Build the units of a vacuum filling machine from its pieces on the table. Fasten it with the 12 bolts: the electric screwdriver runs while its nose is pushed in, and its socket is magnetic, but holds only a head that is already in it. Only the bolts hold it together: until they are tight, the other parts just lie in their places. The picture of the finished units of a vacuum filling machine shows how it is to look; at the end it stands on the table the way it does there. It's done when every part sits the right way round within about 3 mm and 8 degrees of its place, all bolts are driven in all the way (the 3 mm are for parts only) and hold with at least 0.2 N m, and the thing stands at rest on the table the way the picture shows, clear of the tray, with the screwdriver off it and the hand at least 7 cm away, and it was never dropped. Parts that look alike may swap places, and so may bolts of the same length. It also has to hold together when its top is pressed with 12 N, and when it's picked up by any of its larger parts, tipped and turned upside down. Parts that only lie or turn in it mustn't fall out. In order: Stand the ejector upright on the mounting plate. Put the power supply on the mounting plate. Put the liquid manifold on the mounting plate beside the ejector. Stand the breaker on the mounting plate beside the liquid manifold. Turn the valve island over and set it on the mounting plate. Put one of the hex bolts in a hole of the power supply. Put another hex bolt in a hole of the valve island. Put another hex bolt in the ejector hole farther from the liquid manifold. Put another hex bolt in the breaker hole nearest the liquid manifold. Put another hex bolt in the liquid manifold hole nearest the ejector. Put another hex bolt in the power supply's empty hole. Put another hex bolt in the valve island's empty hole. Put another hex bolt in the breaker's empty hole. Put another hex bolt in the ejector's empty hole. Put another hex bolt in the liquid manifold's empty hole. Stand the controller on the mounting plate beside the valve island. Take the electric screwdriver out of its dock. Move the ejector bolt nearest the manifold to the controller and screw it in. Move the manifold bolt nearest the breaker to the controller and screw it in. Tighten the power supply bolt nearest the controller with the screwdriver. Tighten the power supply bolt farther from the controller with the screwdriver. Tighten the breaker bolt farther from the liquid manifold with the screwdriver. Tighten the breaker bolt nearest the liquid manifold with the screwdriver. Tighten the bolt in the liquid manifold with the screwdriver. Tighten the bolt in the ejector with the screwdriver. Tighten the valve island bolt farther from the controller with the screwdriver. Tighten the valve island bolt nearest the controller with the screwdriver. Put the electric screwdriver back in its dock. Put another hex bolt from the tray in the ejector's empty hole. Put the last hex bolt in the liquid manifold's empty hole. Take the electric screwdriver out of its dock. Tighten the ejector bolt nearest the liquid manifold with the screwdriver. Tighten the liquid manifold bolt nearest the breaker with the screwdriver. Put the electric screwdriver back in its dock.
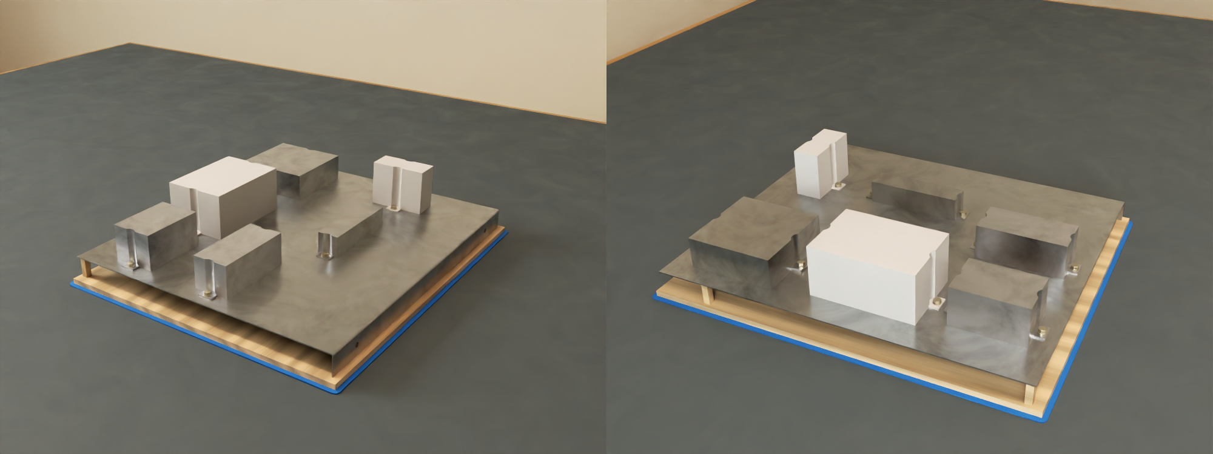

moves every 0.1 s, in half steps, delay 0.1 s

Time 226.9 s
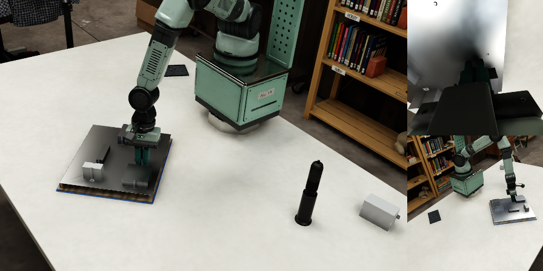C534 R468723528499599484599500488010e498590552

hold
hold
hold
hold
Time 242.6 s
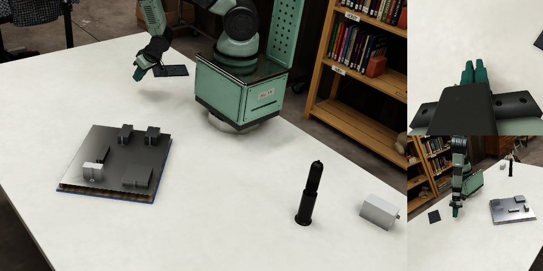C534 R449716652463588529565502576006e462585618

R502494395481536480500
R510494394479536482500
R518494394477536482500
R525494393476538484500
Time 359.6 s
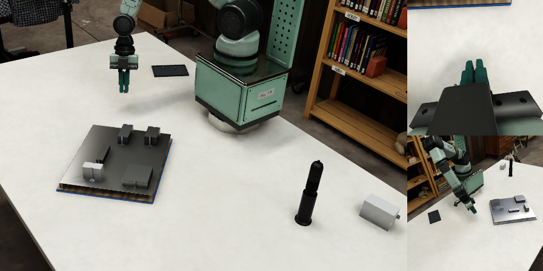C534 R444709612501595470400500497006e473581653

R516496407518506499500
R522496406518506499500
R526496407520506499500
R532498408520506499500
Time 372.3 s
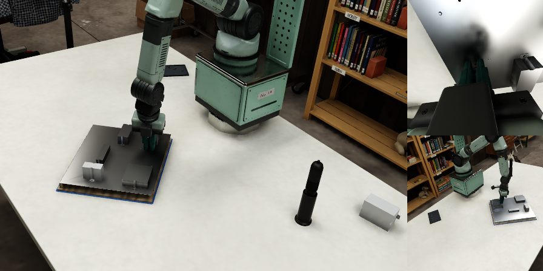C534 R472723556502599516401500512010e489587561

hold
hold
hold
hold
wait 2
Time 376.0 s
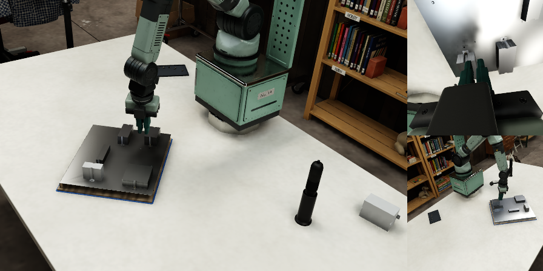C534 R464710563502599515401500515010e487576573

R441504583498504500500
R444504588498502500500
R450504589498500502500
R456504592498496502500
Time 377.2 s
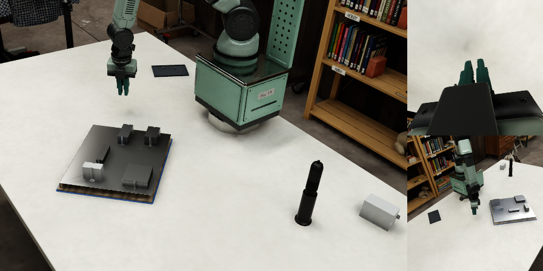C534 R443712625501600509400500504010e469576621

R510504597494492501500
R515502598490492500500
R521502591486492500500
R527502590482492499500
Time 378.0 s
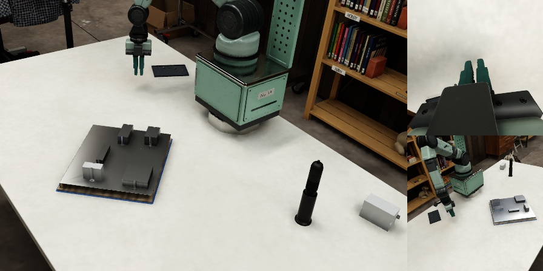C534 R454713664501599484400500494010e490582677

R553502582464504500500
R556500575460506499500
R560500573458510499500
R561498567461512501500
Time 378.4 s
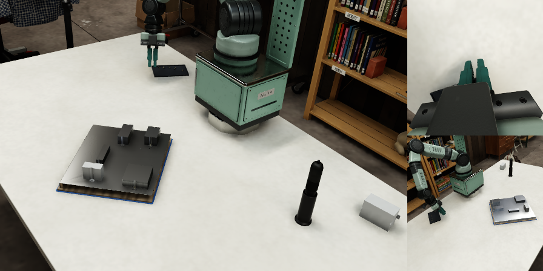C534 R467713681500590456400500499010e517596701

R563498568463516502500
R565498568463520502500
R564498566465522504500
R566498564467524504500
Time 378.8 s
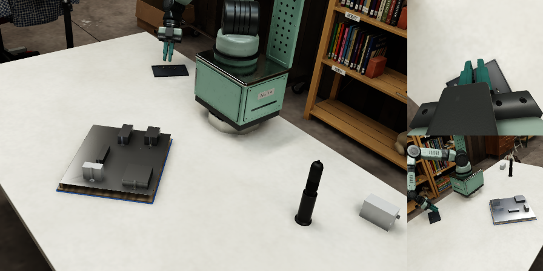C534 R481712696490575434401498513010e537610709

R568500565469528505500
R558510553473524503500
R541526533479518502500
R520534514487510502500
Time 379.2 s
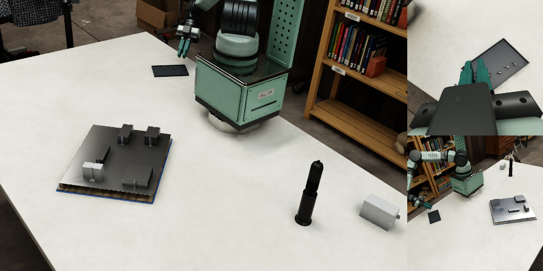C534 R493714707475559423405500530010e550623711

R506534501
R499524496
hold
hold
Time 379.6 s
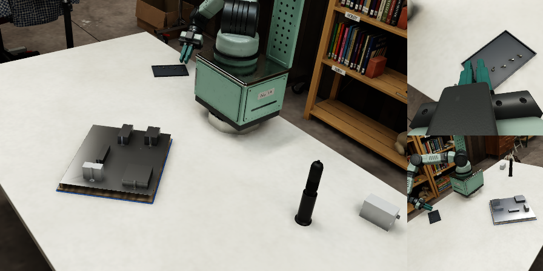C534 R494719707474557422405500532010e550628712

hold
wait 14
R500502500
R499508496500502500500
R497516491
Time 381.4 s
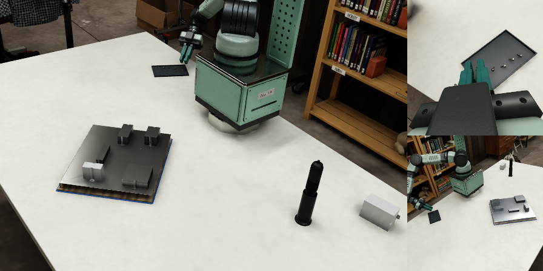C534 R494720706474558423405500532010e550628712

R496522487
R495526485
R496522489
R499514496
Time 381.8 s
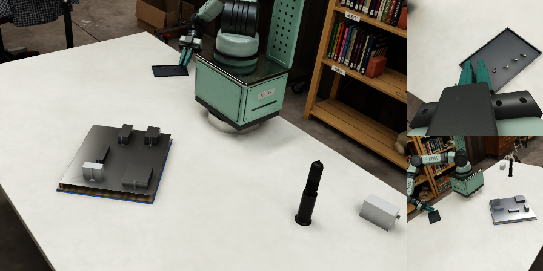C534 R493725704473558423405500533010e549631712

R500510500
R500508500
hold
R500502500
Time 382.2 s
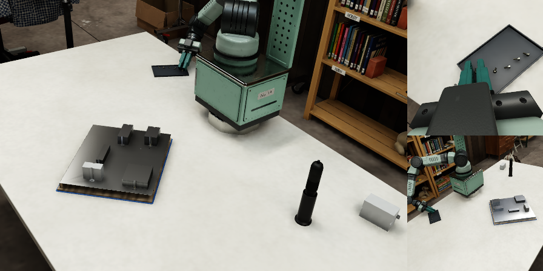C534 R493727703473558423405500533010e549633712

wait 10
R500498498
hold
hold
hold
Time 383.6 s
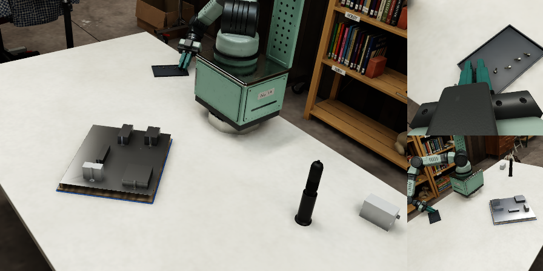C534 R493726703473558423405500533010e549632712

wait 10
R500500500500500500497
hold
R500500500500500500507
R500500500500500500497
hold
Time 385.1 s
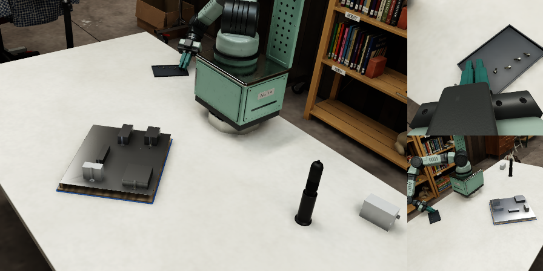C534 R493726703473558423405500533007e549632712

hold
hold
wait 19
R500496500
R500482500
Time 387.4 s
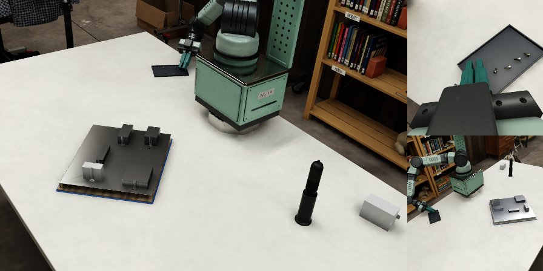C534 R493726703473558423405500533006e549632712

R497468495502500498500
R484460487504500499500
R466462474507500497500
R445476456511498496500
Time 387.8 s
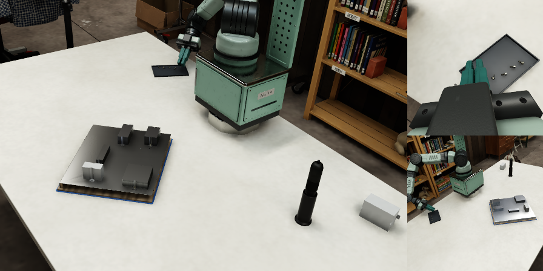C534 R489719700474561425405500533006e548623711

R430490445513496496500
R425494440515496495500
R426494434517498495500
R432496433517498495500
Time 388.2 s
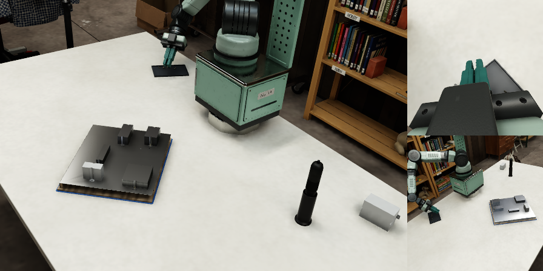C534 R473717687479570432405500530006e536614710

R435498430515496495500
R438498426515496495500
R440496423517496497500
R445494417517498497500
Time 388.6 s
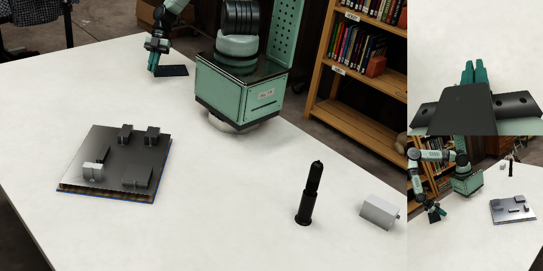C534 R459716671483578440404500527006e520607706

R450494416517498495500
R454494413517496495500
R462496414517496497500
R465496409517496497500
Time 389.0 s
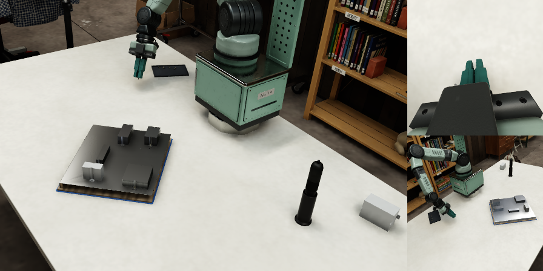C534 R449715653487586450403500525006e501598695

R471496408517498497500
R477496409517498495500
R482494406517496495500
R486494406517496497500
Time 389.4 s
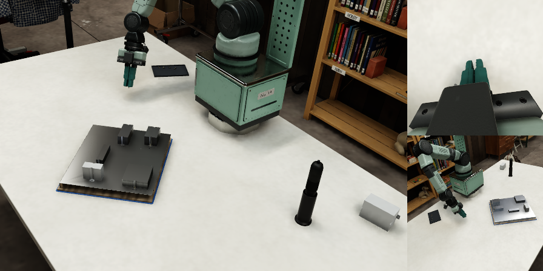C534 R443714632491592461403500523006e482589675

R488494407515496496500
R488492403515496496500
R488492403517498497500
R489494401517498497500
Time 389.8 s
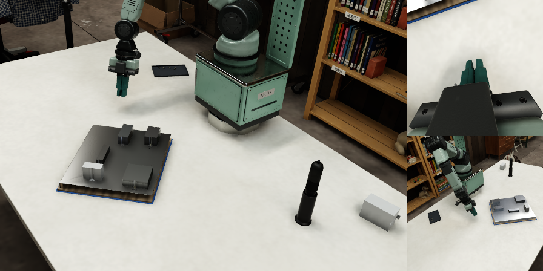C534 R441713611494596472402500521006e470582647

R488494403515496496500
R486494402515496496500
R486494404514496498500
R485494402514498498500
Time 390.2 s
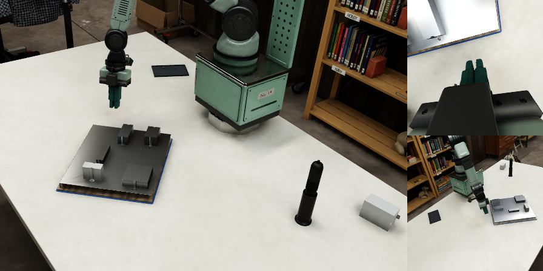C534 R437712590497599483402500518006e467579617

R482496404513498498500
R483496402511496498500
R482496406511498498500
R484496404513498498500
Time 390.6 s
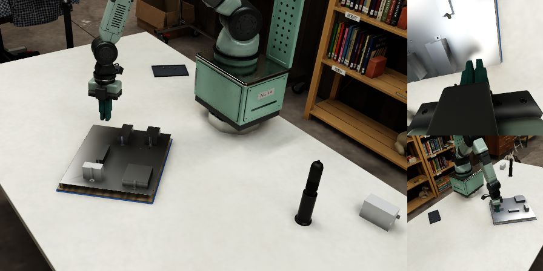C534 R433711569499600492401501517006e469582594

R486496402512498500500
R488496405510498500500
R493496399511498498500
R499496398511498498500
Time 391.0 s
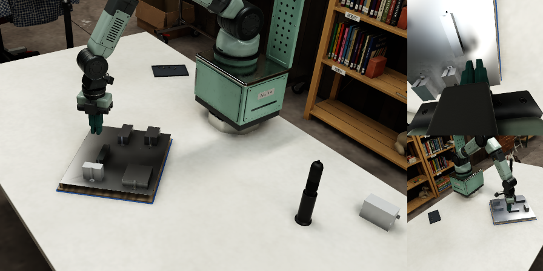C534 R431710548501600501401500515006e474588576

R503496399510496500500
R507496400508496499500
R509496402508498499500
R509496402510498500500
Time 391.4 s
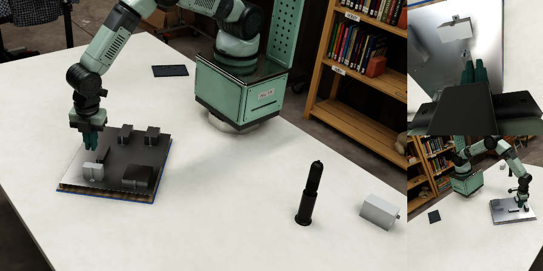C534 R432708527501600508401500513006e479598563

R510500404510498500500
R510512420508498499500
R506526444
R503542472502500500500
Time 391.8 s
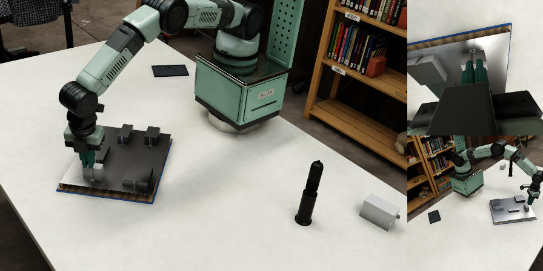C534 R433711509502599514401500512006e481613553

R503550494
R502546502
R500534502
R500516502
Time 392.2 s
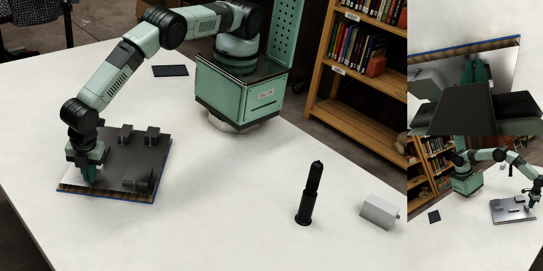C534 R434720509502599515401500512006e481621551

R500506500
hold
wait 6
R500500502
R501502504
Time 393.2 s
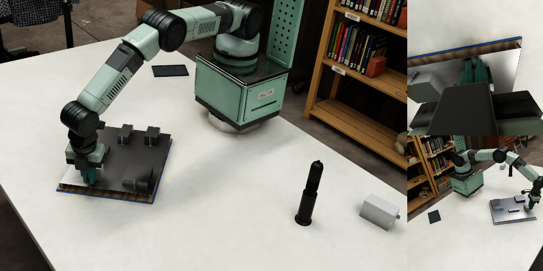C534 R434721509501599515401500512006e480621551

R501504504500500498500
R501506504
hold
hold
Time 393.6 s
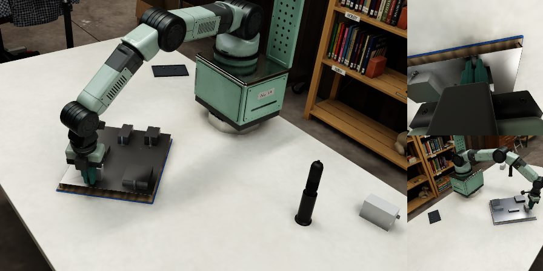C534 R434722510502599515401500512006e480621552

hold
hold
hold
hold
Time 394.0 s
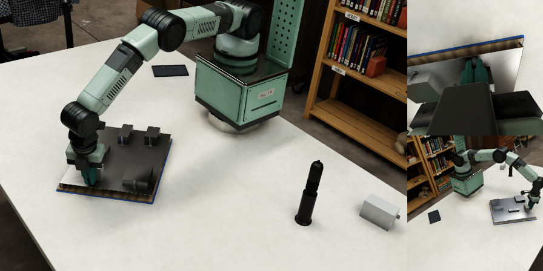C534 R434722510502599515401500512006e480621552

hold
hold
hold
hold
